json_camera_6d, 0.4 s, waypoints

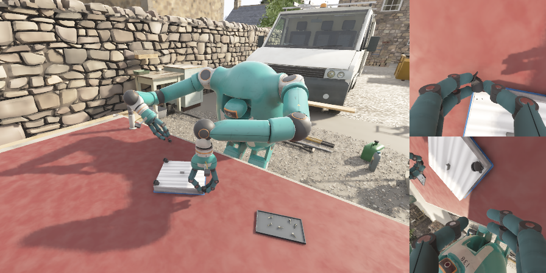R -189 -8 990, 66 74 13, -48 28 83, 28, tips 0 -23 146, 12 22 147, -12 22 146. L -4 190 763, -2 90 43, -100 2 -9, 14, tips 0 16 145, 12 -15 146, -12 -15 146. Base. Camera 1312, 2 -90 -43
{"right": {"position": [-0.189, -0.008, 0.990], "rotation": [-0.578, 0.613, -0.539, -0.480, 0.279, 0.832], "gripper": 0.028, "thumb": [0.000, -0.023, 0.146], "index": [0.012, 0.022, 0.147], "middle": [-0.012, 0.022, 0.146]}, "left": {"position": [-0.004, 0.190, 0.763], "rotation": [0.091, 0.425, -0.901, -0.996, 0.024, -0.090], "gripper": 0.014, "thumb": [0.000, 0.016, 0.145], "index": [0.012, -0.015, 0.146], "middle": [-0.012, -0.015, 0.146]}, "base": [0.000, 0.000, 0.000]}

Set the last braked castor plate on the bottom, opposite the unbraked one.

{"right": {"position": [-0.183, -0.007, 0.986], "rotation": [-0.573, 0.602, -0.556, -0.489, 0.294, 0.821], "gripper": 0.028, "thumb": [0.000, -0.023, 0.146], "index": [0.012, 0.022, 0.147], "middle": [-0.012, 0.022, 0.146]}, "left": {"position": [-0.003, 0.186, 0.767], "rotation": [0.091, 0.449, -0.889, -0.995, 0.004, -0.099], "gripper": 0.000, "thumb": [0.000, 0.008, 0.142], "index": [0.012, -0.009, 0.144], "middle": [-0.012, -0.009, 0.144]}, "base": [0.000, 0.000, 0.000]}
